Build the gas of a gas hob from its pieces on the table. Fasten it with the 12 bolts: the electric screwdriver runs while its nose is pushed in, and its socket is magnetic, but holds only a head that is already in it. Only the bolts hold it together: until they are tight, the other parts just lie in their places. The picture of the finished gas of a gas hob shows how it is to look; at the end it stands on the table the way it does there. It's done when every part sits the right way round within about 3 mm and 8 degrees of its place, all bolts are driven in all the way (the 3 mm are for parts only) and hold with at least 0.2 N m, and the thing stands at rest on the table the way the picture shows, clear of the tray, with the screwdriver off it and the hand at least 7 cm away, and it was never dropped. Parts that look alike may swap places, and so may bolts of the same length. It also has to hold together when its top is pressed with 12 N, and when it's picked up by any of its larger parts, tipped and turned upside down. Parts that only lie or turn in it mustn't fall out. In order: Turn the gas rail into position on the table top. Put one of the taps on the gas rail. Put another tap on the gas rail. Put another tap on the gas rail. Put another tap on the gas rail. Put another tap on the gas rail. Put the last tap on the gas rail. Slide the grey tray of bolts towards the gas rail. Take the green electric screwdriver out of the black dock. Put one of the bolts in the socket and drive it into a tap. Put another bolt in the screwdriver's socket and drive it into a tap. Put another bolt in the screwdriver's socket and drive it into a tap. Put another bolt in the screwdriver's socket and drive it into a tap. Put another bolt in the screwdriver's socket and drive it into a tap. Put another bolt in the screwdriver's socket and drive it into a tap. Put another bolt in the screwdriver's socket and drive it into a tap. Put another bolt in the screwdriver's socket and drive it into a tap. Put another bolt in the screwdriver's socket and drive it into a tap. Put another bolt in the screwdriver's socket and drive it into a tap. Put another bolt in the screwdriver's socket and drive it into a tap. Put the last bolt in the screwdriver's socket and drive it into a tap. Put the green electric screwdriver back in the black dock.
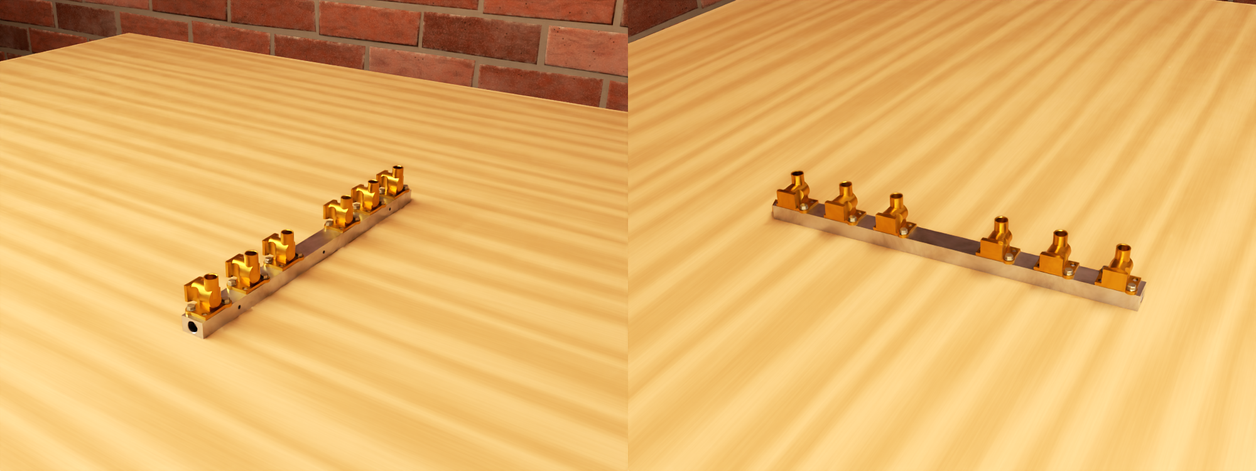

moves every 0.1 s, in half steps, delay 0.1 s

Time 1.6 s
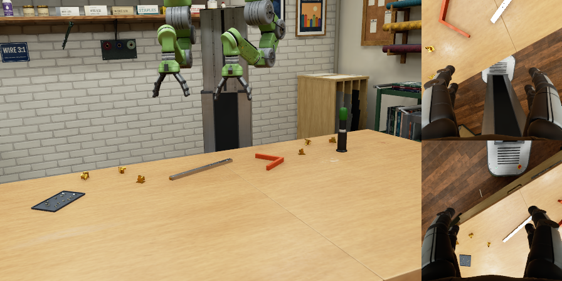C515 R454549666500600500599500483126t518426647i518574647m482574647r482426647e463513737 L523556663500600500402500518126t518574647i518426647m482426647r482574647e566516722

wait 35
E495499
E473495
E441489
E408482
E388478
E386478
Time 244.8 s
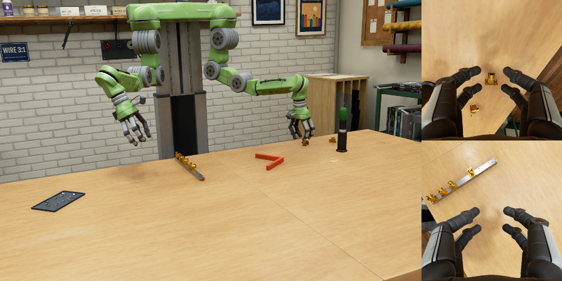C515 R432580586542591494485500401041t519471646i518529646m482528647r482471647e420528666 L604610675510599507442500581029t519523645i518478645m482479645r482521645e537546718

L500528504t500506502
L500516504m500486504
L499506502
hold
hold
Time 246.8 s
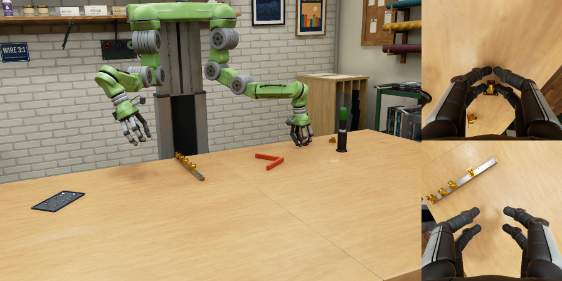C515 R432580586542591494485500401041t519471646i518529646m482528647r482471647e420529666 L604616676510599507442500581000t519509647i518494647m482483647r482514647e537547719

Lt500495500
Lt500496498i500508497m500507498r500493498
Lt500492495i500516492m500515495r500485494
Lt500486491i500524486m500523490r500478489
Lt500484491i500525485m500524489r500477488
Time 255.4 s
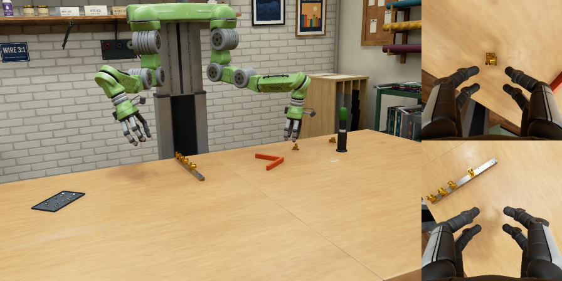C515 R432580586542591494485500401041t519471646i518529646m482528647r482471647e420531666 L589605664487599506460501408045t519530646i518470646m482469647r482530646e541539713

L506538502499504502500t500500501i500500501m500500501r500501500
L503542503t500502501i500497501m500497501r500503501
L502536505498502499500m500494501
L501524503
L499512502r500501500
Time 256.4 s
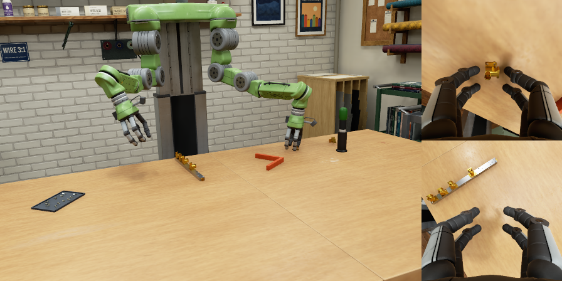C515 R432580586542591494485500401041t519471646i518529646m482528647r482471647e420531666 L590616665487599506457500410042t519529647i518471647m482470647r482529647e542543712

Lt500488500i500513500m500513500r500488500
Lt500495499i500506499m500506499r500494499
Lt500490496i500514495m500514495r500486495
Lt500485493i500521491m500520491r500480491
Lt500483493i500523490m500522491r500478491
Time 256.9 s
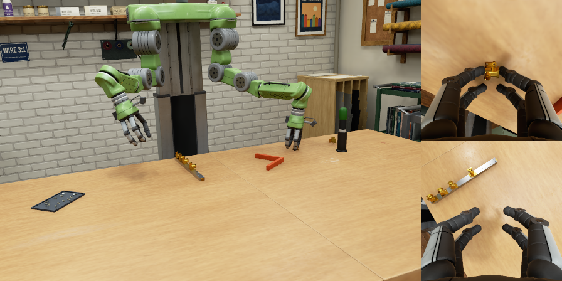C515 R432580586542591494485500401041t519471646i518529646m482528647r482471647e420531666 L590616665487599506457500410020t519518646i518482646m482486644r482514644e542543712

Lt500483493i500524490
hold
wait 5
L499490502
L499476502
L500460500
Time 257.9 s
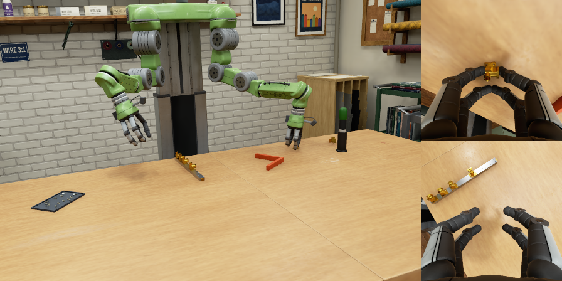C515 R432580586542591494485500401041t519471646i518529646m482528647r482471647e420531666 L590614665487599506457500410018t519517646i518483646m482494642r482506642e542543712

L500444500
L499436502
L499436502
L499448502
L500464500
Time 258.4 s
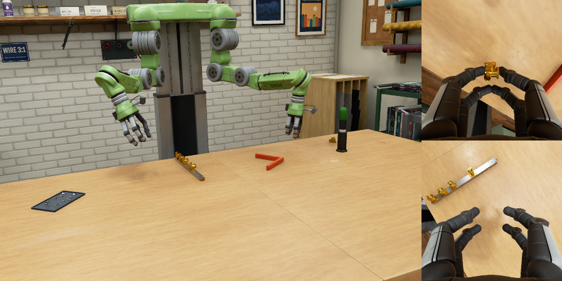C515 R432580586542591494485500401041t519471646i518529646m482528647r482471647e420531666 L590600664488599506457500410018t519517646i518483646m482495642r482506642e541537713

L500480500
hold
L499496502
hold
hold
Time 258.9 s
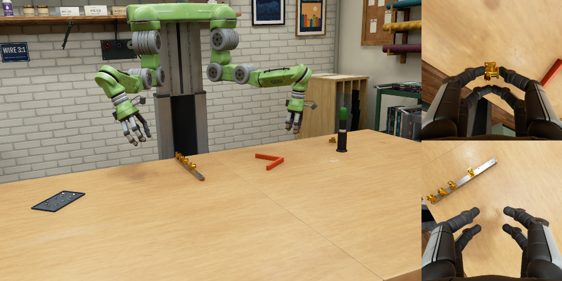C515 R432580586542591494485500401041t519471646i518529646m482528647r482471647e420531666 L590597664487599506457500410018t519517646i518483646m482495642r482506642e541534712

R499496502 L499498502
R499486502 L499486502
R499470502e501470498 L499470502
R499458502e501456498 L499458502
R499458502 L499458502
R499474504e501474498 L499474502
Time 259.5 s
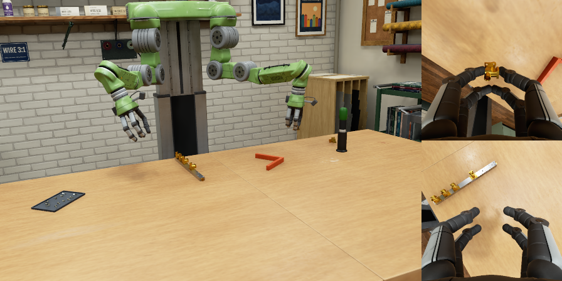C515 R432575586542591494485500401041t519471646i518529646m482528647r482471647e420526666 L590591664487599506457500410018t519517646i518483646m482495642r482506642e541529713

L499488502
hold
hold
hold
hold
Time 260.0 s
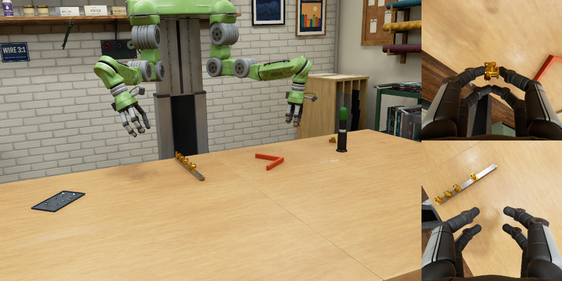C515 R432572586542591494485500401041t519471646i518529646m482528647r482471647e420522666 L590588664487599506457500410018t519517646i518483646m482495642r482506642e542527712

hold
B500496500
B500485501
B500470501
B500458501
B500449501
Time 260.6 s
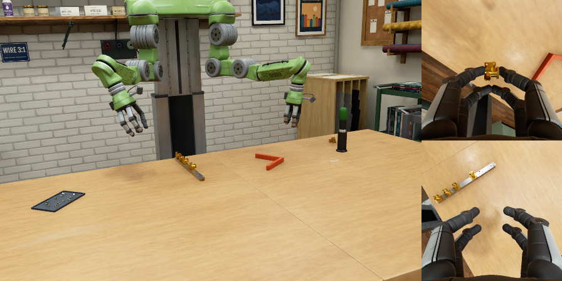C515 R429571585541591493486499401041t519471646i518529646m482528647r482471647e414522664 L586589663486599506457499410018t519517646i518483646m482494642r482506642e536527711

B500446501
B500448502
B500456502
B500467501
B500482500
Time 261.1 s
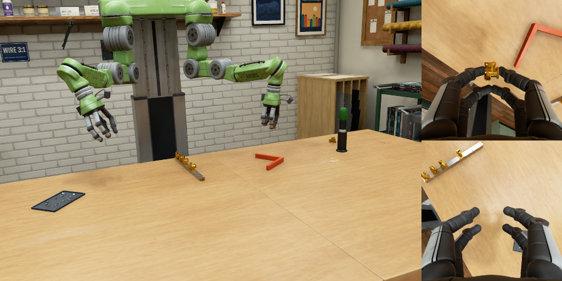C515 R401572573542590494486500401041t519471646i518529646m482528647r482471647e388522653 L558587653488599506458500409018t519517646i518483646m482495642r482506642e509527700

hold
hold
hold
hold
hold
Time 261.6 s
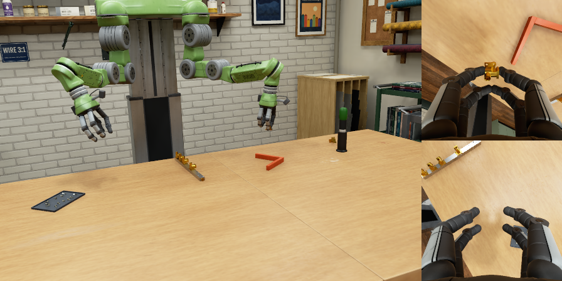C515 R400571573542591494486500401041t519471646i518529646m482528647r482471647e387522653 L557588652487599506458500409018t519517646i518483646m482494642r482506642e508527700

R494500500
hold
hold
hold
L501500503
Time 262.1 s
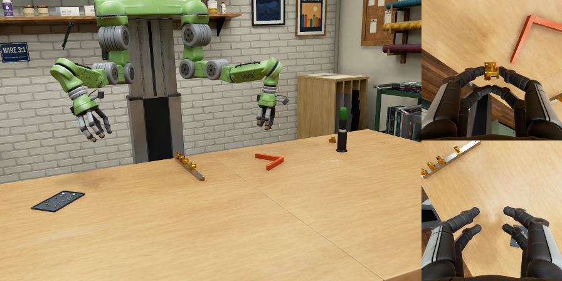C515 R399572573542591494486500401041t519471646i518529646m482528647r482471647e386522653 L556588652487599506458500409018t519517646i518483646m482494642r482506642e508527700

hold
L497498501500502500500
L490500494498512499500
L482502484496526500500e493522497
Re501500498 L469504475494546500500
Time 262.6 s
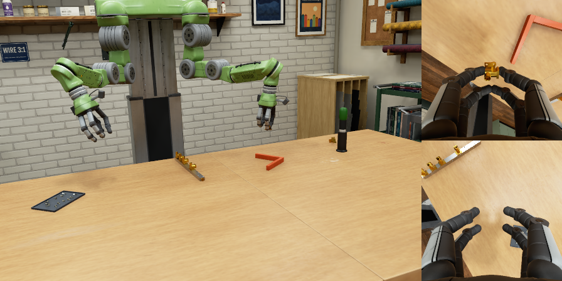C515 R399571573542591494486500401041t519471646i518529646m482528647r482471647e386523653 L555588651488599506453499412018t519517646i518483646m482494642r482506642e507528699

L456504463490564498500
L447504453487578499500e480524492
Re501502498 L441510449487586499500
L440508444487590499500
L443506443487590499500
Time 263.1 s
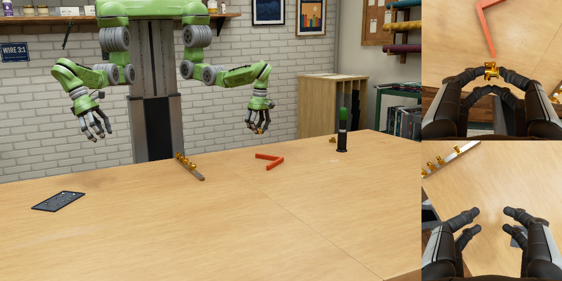C515 R399572573542591494486500401041t519471646i518529646m482528647r482471647e386523653 L545590641491600504413494452018t519517646i518483646m482494642r482506642e502533698

L442512445490586498500
L445510444490582498500
L450510448490578498500
L456510455491576496500
L454510452491580496500
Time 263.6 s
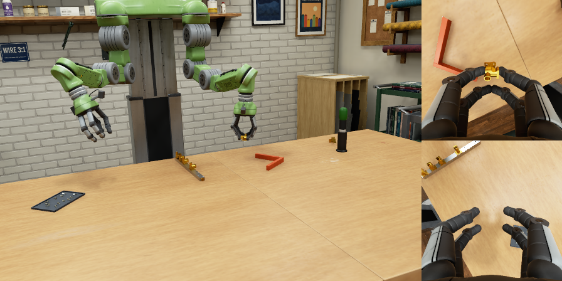C515 R399571573542591494486500401041t519471646i518529646m482528647r482471647e386522653 L531593626495600501404495527018t519517646i518483646m482495642r482506642e499537693

L450510446491584494500
L444508446491588494500e486520469
Re501500498 L441508449493586495500
L444508452494580493500
L449506454494576493500e486512471
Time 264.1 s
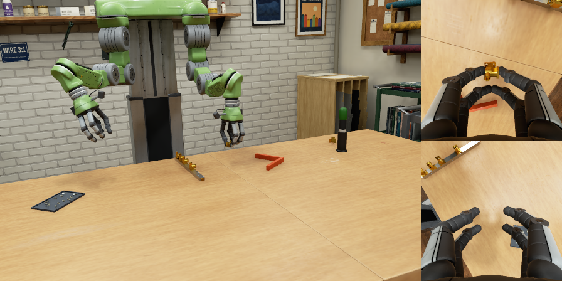C515 R399572573542591494486500401041t519471646i518529646m482528647r482471647e386523653 L518596612498600497449502586018t519517646i518483646m482495642r482506642e495542686

Re501502498 L450512452497578492500
L447508445495582491500
L446506442495586491500
L444510446497590490500t500484494
L444504441498590488500
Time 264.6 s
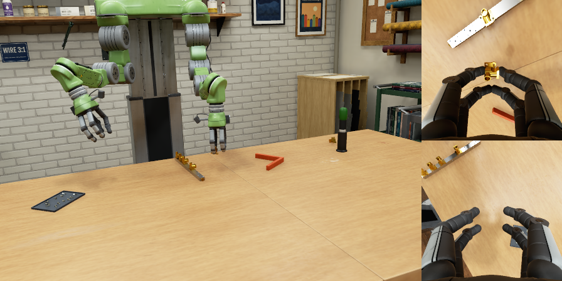C515 R399572573542591494486500401041t519471646i518529646m482528647r482471647e386522653 L502599595502600493528506596018t519517646i518483646m482495642r482506642e489542675

L443506443498588488500
L448508447497584490500e478498459
Re499500497 L454510454497576490500
L466520467497556492500t500483493
L478528480498538495500
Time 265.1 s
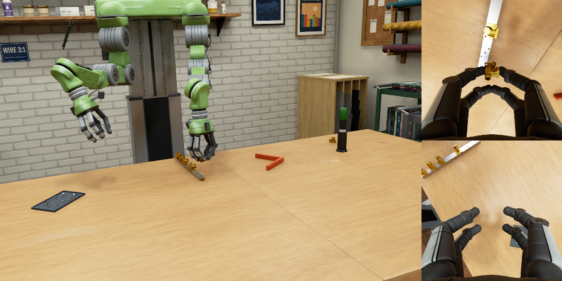C515 R399572573542591494486500401041t519471646i518529646m482528647r482471647e386523653 L490601582505599490583501555018t519517646i518483646m482495642r482506642e485540666

L491540496499518497500
L498532499
L501520503i500524489
hold
hold
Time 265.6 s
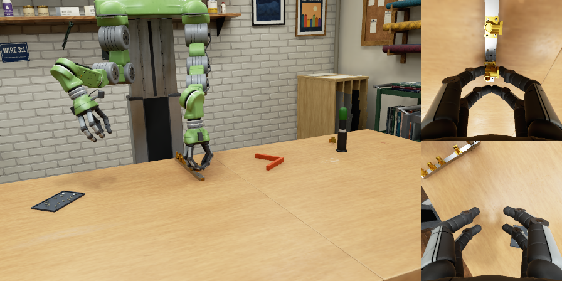C515 R399572573542591494486500401041t519471646i518529646m482528647r482471647e386522653 L486609578506599488591499540018t519516646i518483646m482495642r482506642e483540664

hold
hold
hold
L501498503500502500500
hold
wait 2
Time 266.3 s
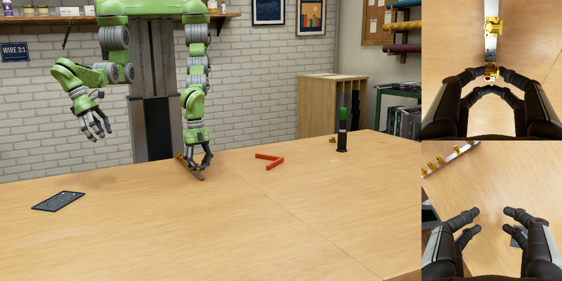C515 R399572573542591494486500401041t519471646i518529646m482528647r482471647e386522653 L486609578506599488592499540018t519516646i518483646m482495642r482506642e483540664

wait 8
L500500504
L497502514498502499500e497516512
L491506522497502497500
L490510526497504497500
L490510524499504497500
L495510517
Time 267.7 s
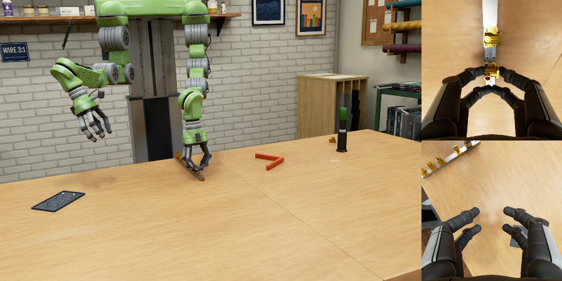C515 R399571573542591494486500401041t519471646i518529646m482528647r482471647e386523653 L485611582508599487593498538018t519516646i518483646m482495642r482506642e482545668

L499512508i501524490
L501512503i501524490
L501510503i501524490
L500508504i501524490
Lt500484493i500523490m500511495r500489495
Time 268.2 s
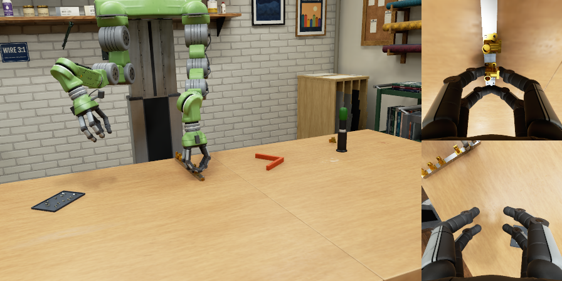C515 R399571573542591494486500401041t519471646i518529646m482528647r482471647e386523653 L484613583508599486593498537013t519514646i518486645m482496641r482504641e482546670

Li500522490
hold
hold
hold
hold
hold
hold
hold
hold
hold
hold
hold
hold
hold
Li500522491
hold
hold
hold
Lt500483493
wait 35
Lt500483492
Lt500486494i500518493m500509496r500491496
Lt500495498i500507498m500503499r500497499
Lt500501500i500499500m500499500r500501500
Lt500501500
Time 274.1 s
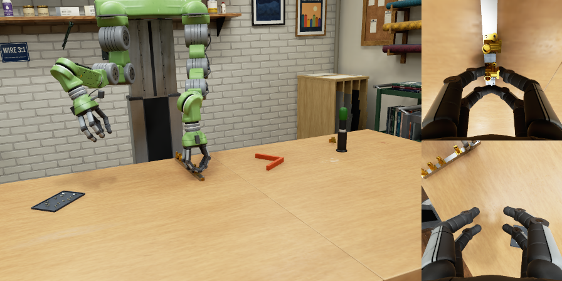C515 R399571573542591494486500401041t519471646i518529646m482528647r482471647e386523653 L484613583508599487593498537013t519515646i518486645m482496642r482505642e482546669

Lt500501500i500498501m500498500r500502500
Lt500502500i500496501m500498500r500502500
Lt500505500i500493502m500493501r500507501
Lt500512500i500483502m500484503r500516503
Li500479502m500482503r500518503
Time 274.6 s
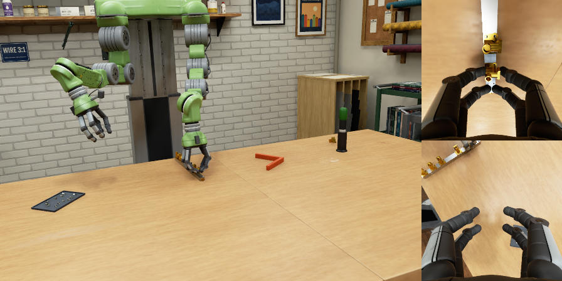C515 R399571573542591494486500401041t519471646i518529646m482528647r482471647e386523653 L484614584508599487593498537027t519523646i518480646m482487643r482513643e482546670

L501500503498500499500t500506500i500489501m500485503r500515503
Li500498501m500491502r500509502
Lm500495501
L501496503i500503500
L501486503r500501500
